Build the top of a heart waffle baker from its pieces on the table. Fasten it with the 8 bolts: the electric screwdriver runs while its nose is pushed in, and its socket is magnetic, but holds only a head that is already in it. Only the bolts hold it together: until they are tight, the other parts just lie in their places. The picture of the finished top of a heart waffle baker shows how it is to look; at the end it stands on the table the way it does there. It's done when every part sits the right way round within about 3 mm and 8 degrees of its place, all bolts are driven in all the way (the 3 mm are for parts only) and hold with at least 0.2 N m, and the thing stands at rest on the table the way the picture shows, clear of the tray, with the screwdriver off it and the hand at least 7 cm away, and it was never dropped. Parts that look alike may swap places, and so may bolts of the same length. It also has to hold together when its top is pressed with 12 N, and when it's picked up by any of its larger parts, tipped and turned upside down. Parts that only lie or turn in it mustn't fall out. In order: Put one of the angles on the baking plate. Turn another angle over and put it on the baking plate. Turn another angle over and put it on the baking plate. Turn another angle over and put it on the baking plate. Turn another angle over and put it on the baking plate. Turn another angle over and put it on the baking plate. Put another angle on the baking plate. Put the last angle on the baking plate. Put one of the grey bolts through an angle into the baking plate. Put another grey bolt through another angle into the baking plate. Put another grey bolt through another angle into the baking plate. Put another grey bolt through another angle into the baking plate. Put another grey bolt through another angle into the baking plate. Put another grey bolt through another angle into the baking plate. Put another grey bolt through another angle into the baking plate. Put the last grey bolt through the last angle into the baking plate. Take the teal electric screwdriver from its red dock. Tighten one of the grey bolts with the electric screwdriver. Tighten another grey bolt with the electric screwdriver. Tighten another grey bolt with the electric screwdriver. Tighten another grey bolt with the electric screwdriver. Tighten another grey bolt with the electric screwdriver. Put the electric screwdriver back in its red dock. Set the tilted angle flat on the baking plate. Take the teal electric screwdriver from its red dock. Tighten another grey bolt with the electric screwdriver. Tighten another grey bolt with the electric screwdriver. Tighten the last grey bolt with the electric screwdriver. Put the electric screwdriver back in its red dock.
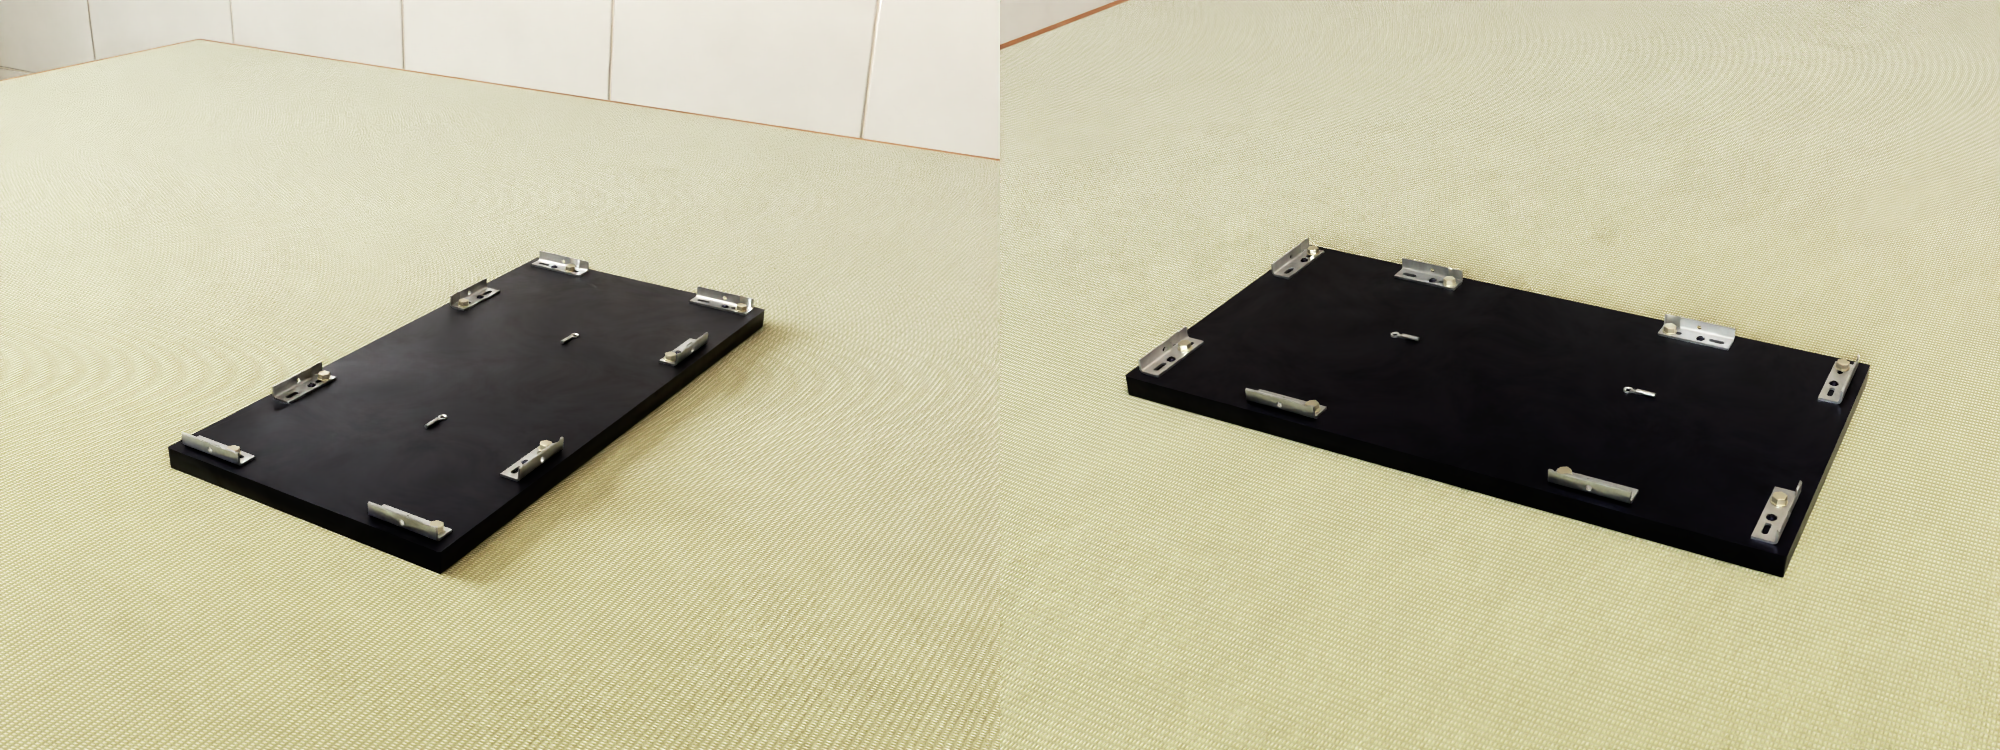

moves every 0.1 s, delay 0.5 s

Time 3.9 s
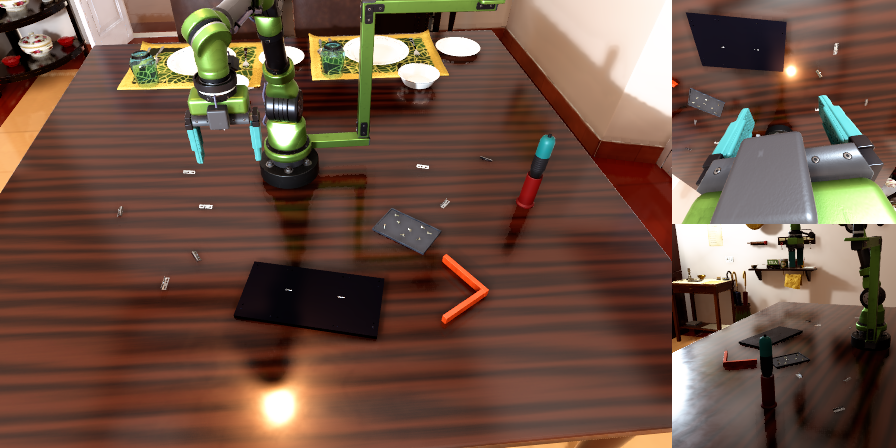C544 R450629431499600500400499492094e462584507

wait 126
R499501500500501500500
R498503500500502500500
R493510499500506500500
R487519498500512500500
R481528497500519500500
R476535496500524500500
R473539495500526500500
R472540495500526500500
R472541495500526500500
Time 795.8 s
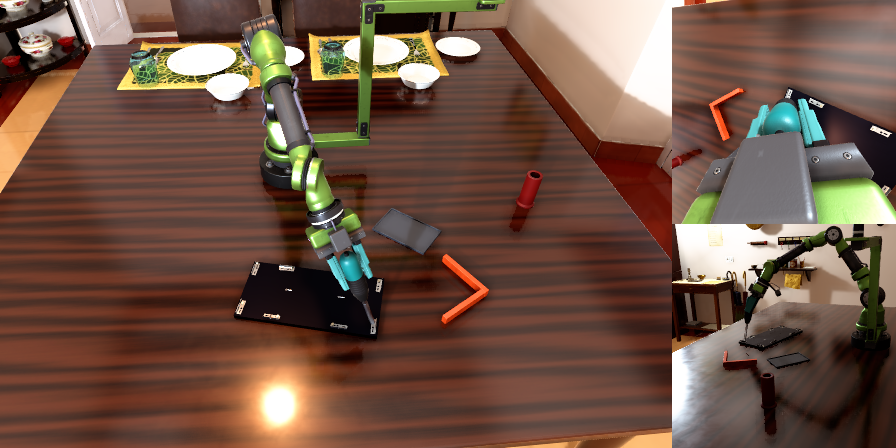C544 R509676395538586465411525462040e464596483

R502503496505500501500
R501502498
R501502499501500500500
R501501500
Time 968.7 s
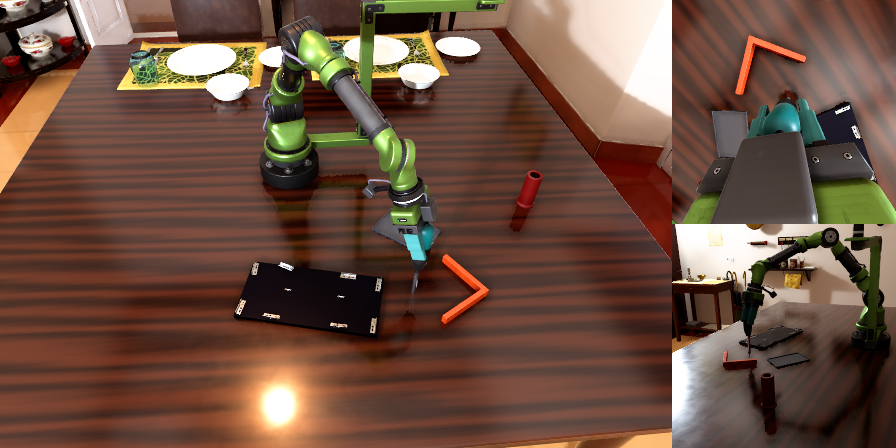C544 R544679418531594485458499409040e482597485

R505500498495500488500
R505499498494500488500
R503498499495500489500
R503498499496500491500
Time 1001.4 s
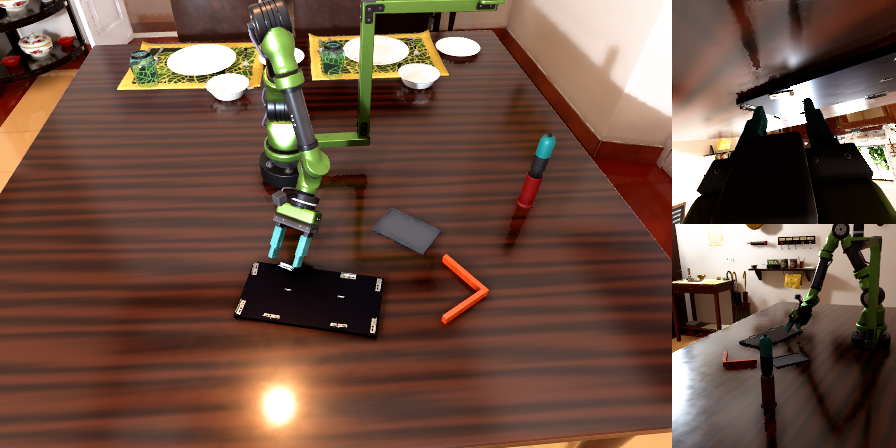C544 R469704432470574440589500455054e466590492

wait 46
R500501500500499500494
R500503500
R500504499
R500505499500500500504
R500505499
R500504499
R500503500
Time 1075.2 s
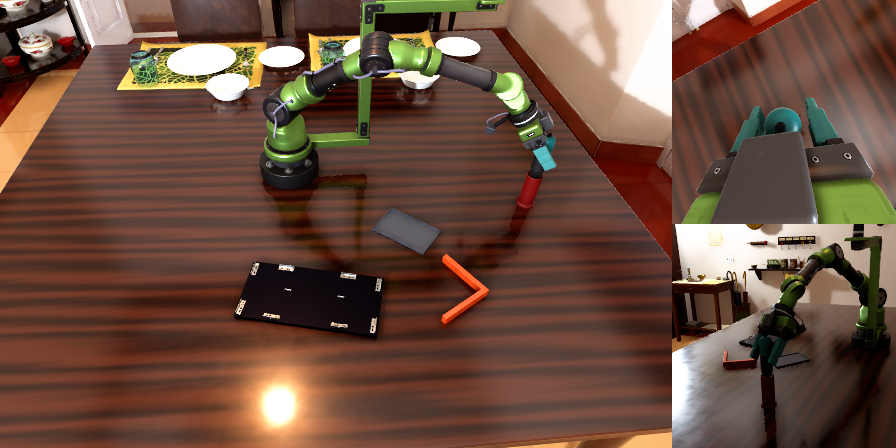C544 R632676492560579486478500402060e521613502

hold
hold
hold
hold
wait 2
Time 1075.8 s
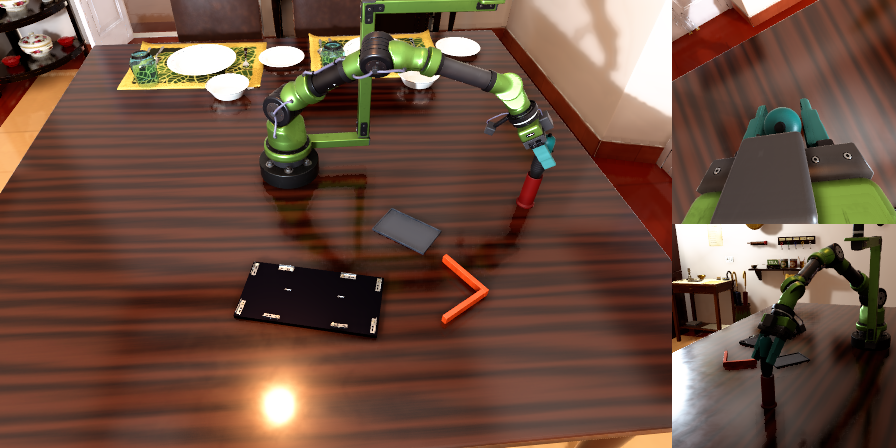C544 R632676492560579486478500402040e521613502

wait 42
R500498500
R500495500
R500487500
R500477499
R500472499
R501470500
R501471500
R500471500
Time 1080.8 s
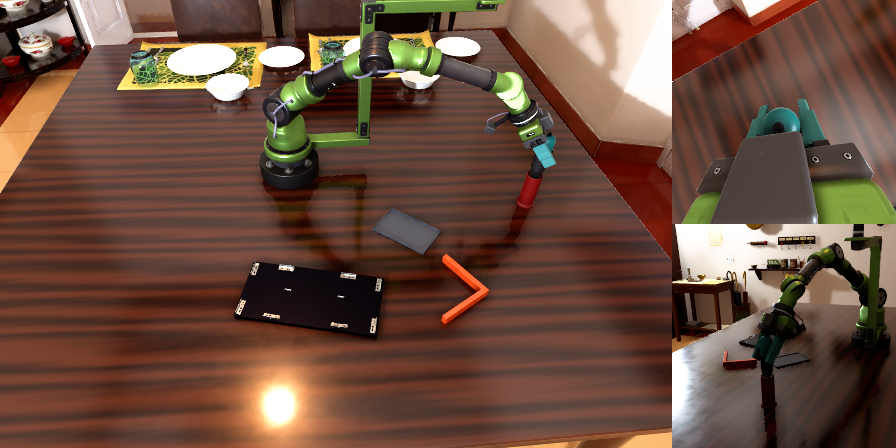C544 R632675492560579486478500402040e521613502

R499472499
R499472499
R495475495500504500500
R490479488500509500500e493494499
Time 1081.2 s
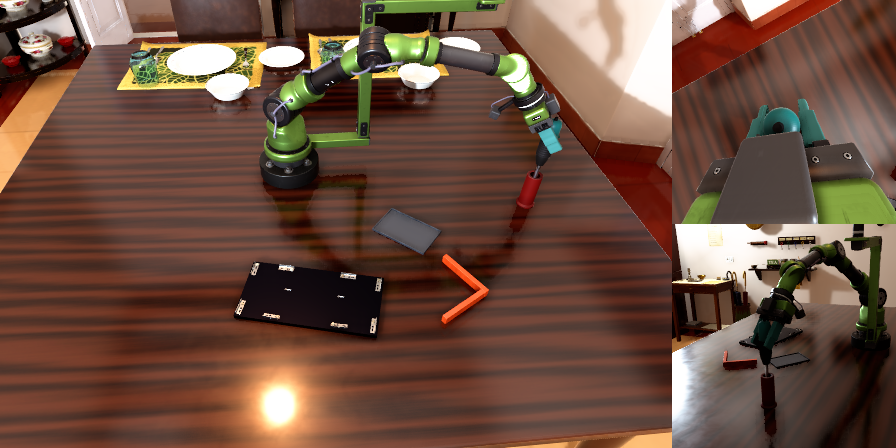C544 R632663492560579486478500402040e520610503

R482486478500515500500
R473494468500521500500
R468498462500525500500
R465500459500527500500
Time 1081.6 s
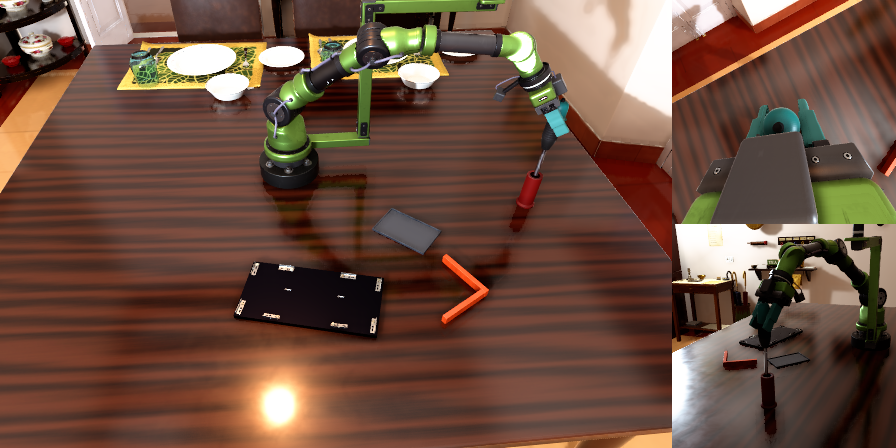C544 R632653491560579486478500402040e519609504

R465505462500527500500
R466512467500525501500
R474519476500519501500
R484524484500511500500
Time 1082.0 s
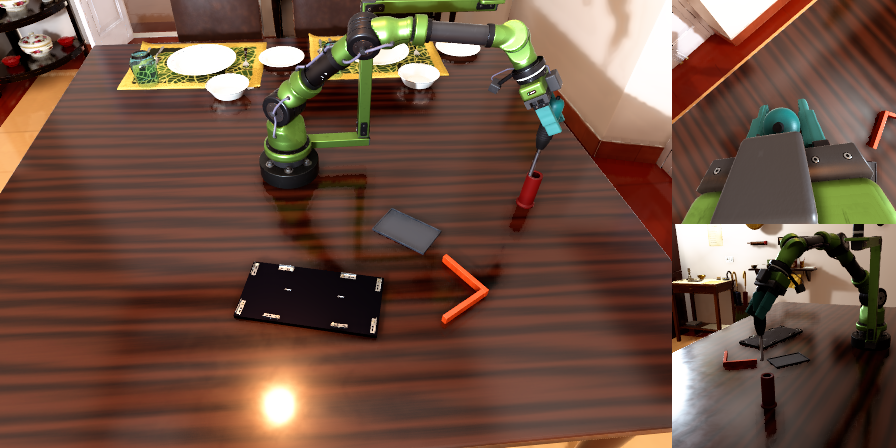C544 R624647482556578473457500410040e514604504

R492526492500505500500
R496527498500502500500
R499527501
R500527502e505507493
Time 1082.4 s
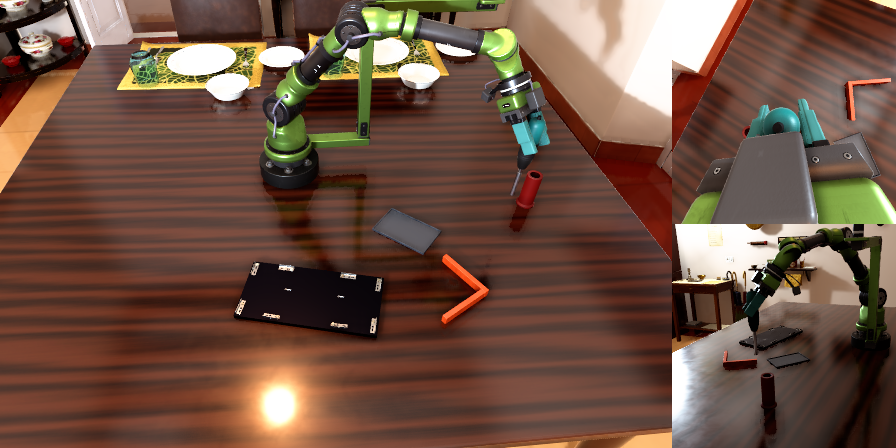C544 R607650464539579452423500437040e509598506

R501526502
R501523501e505508492
R501517501
R499509500
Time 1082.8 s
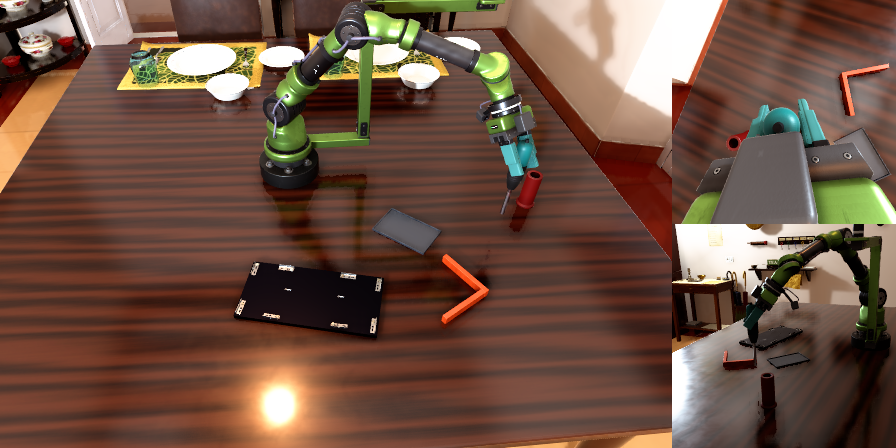C544 R604663461536578449418500442040e509599506

R499504501
hold
R500499500
hold
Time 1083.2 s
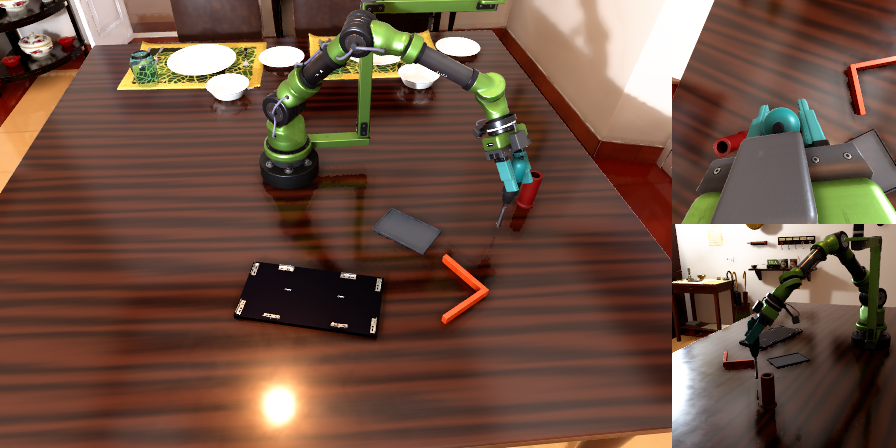C544 R604674461536578449418500442040e511602503

hold
hold
R499501499
R499504499
R499504499
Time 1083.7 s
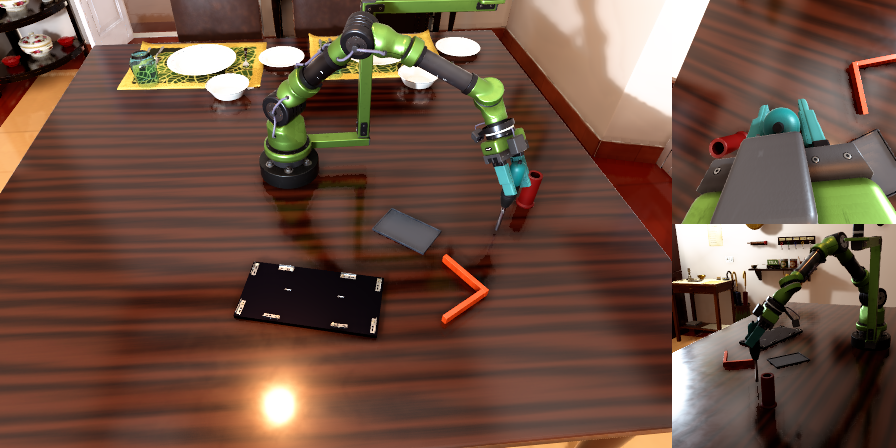C544 R604676461536578449418500442040e512602503

hold
R500500500
R500501500
R500501500
hold
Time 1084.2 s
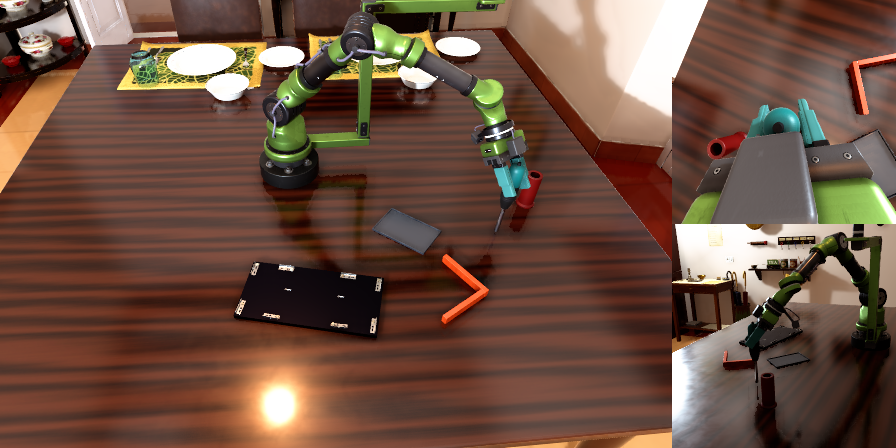C544 R604677461536579450418500442040e512603502

R500500500
R500501500
hold
R499502500
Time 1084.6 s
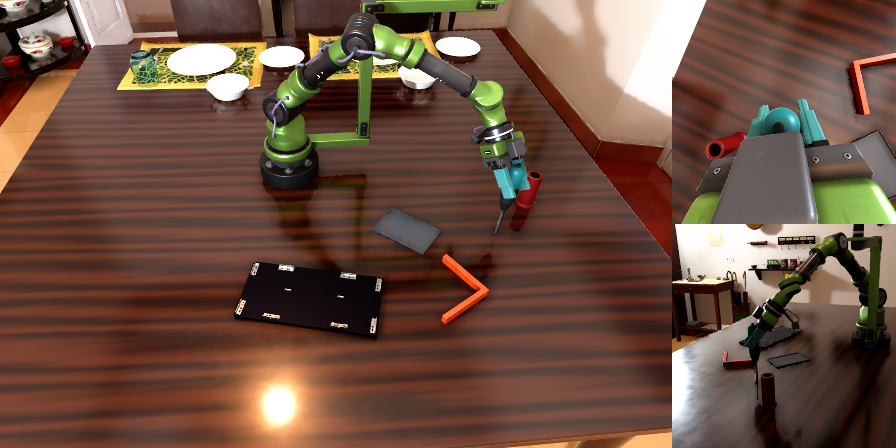C544 R604678461536579450418500442040e512603502

hold
R500501500
hold
hold
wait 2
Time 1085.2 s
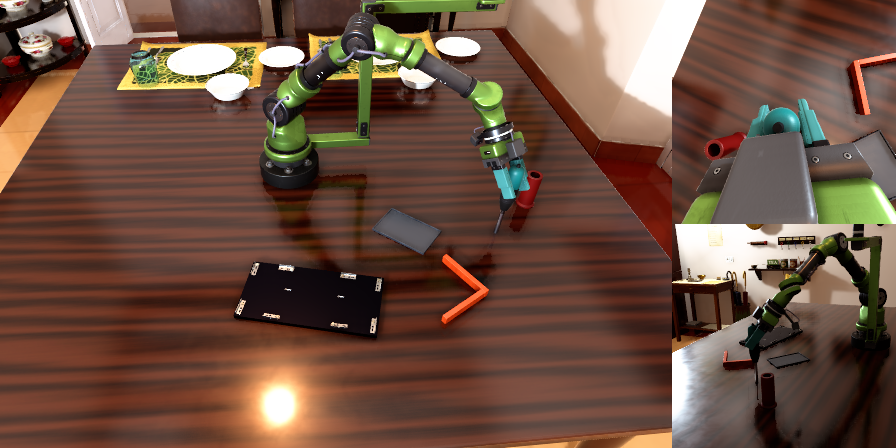C544 R604678461536578449418500442040e512603502

R500500500
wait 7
Re506497518
hold
hold
hold
R500500500500500501509
hold
hold
